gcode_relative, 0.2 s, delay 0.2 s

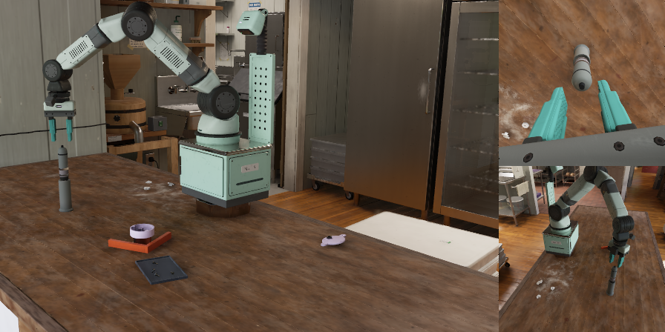R 421 -343 255, 0 0 -100, 84 -54 0, 41. Camera 1214 1442 597, -66 -71 -23, -74 68 1

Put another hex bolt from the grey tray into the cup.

G91 G1 X2.1 Y28.3 Z7.9 A0.0 B0.0 C6.2 S24.0
